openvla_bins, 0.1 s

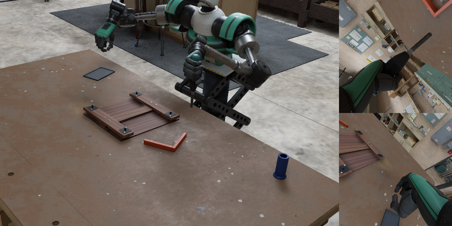R -304 -296 2190, -5 88 47, -55 36 -75, 0, tips 17 36 107, 18 58 108, 7 43 74, -10 40 66, -22 39 60. L 126 -125 1651, 52 50 -69, 85 -36 38, 0, tips 36 -66 101, 20 -36 70, 6 -34 70, -9 -30 67, -21 -28 66. Base. Camera 1714, 5 -88 -47

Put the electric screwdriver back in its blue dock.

128 128 128 128 128 128 0 128 128 128 128 128 128 128 128 128 128 128 128 128 128 128 128 128 128 128 128 128 0 128 128 128 128 128 128 128 128 128 128 128 128 128 128 128 123 147 128
